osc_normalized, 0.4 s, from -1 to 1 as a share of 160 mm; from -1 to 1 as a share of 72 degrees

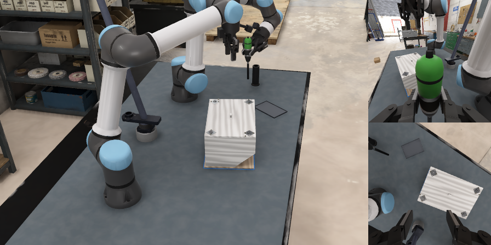R 382 113 407, -1 2 -100, 53 -85 -2, 63. L 412 399 299, -35 -87 -35, -93 37 -1, 34. Camera 736 -1582 1143, -28 80 -53, 95 29 -6

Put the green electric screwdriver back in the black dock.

[-0.008, -0.565, -0.011, -0.001, -0.001, -0.169, -0.60, 0.006, 0.500, 0.056, -0.003, -0.001, 0.186, 0.42]
